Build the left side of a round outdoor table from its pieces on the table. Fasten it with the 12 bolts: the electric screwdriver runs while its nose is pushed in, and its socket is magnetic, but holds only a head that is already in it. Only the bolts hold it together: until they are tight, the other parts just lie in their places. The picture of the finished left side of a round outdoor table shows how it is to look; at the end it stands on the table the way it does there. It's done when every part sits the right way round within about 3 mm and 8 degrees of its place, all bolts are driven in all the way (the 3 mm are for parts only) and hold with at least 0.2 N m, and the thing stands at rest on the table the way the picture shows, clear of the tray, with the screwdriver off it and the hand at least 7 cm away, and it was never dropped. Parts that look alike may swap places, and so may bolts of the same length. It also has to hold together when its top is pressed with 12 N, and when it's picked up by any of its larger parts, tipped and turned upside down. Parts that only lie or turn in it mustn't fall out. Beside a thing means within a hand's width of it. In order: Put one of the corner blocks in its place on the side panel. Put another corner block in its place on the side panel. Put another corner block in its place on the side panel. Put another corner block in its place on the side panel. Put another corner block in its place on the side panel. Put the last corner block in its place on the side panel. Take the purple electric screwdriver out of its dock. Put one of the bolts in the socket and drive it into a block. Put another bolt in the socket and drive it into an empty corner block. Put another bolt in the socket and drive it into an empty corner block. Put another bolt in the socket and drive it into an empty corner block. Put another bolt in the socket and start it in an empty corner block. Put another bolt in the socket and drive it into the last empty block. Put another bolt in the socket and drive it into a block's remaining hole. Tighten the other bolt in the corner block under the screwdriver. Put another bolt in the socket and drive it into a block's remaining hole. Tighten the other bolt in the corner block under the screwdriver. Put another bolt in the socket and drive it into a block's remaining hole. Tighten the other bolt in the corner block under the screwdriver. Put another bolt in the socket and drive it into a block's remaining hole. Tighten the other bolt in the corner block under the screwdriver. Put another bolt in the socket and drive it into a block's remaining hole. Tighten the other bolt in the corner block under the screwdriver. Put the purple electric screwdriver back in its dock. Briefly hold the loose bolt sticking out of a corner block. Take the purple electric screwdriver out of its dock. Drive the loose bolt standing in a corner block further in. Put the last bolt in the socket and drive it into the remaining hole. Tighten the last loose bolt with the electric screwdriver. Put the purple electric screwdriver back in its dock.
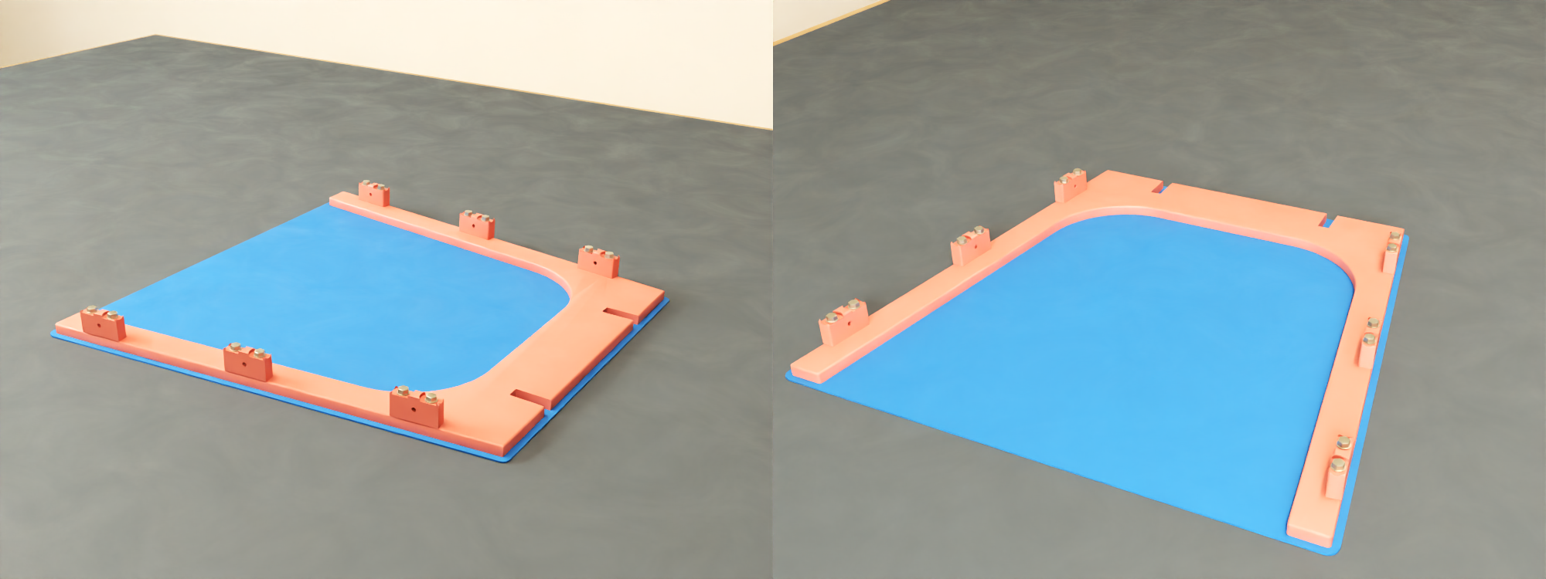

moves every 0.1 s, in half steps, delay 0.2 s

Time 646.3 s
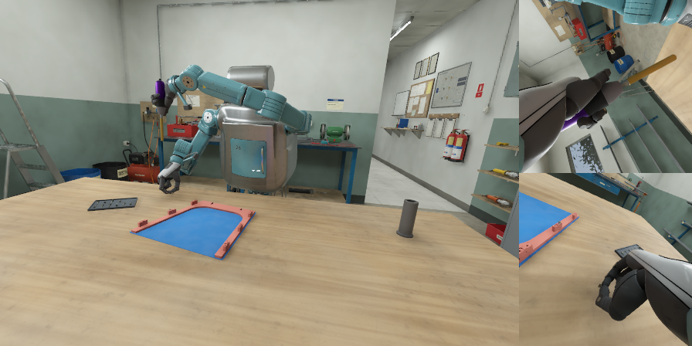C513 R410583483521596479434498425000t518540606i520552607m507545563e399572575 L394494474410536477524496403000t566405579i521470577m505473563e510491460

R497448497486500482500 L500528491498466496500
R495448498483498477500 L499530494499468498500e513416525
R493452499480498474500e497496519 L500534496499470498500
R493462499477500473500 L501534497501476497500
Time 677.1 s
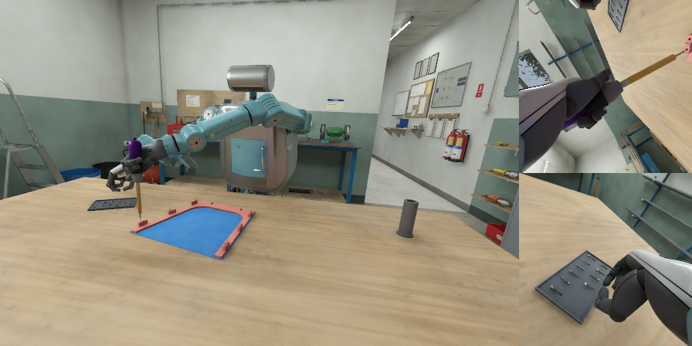C513 R366580470512596474411499455000t517537606i519557608m506543574e386560563 L408541400461537415590496457000t566405579i521469576m505472562e507495461

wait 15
L500502500
L498504501
L498506501
hold
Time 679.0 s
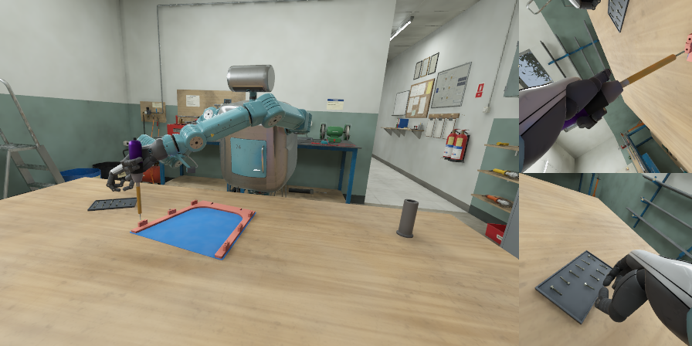C513 R366580470512596474411499455000t517537606i519557608m506543574e386560563 L408541400461537415590496457000t566405579i521469576m505472562e507496461

L500502500
hold
L501502502
hold
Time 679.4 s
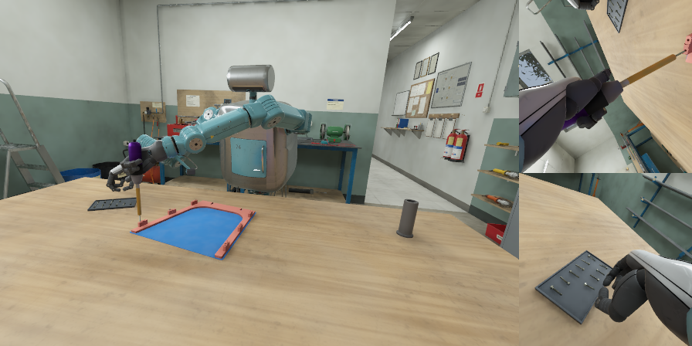C513 R366580470512596474411499455000t517537606i519557608m506543574e386560563 L407542400461537415590496457000t566405579i521469576m505472562e507497461

hold
hold
L500500500
hold
